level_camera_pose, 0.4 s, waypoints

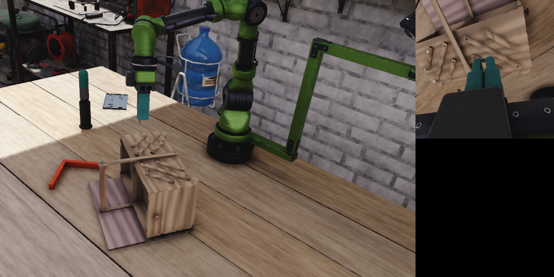R -122 462 919, 4 98 -21, -26 21 94, 6. Camera 708, 6 49 87, 99 -12 0
R470615480504598479474521594006

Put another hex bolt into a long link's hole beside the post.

R474621464488596476437512577000
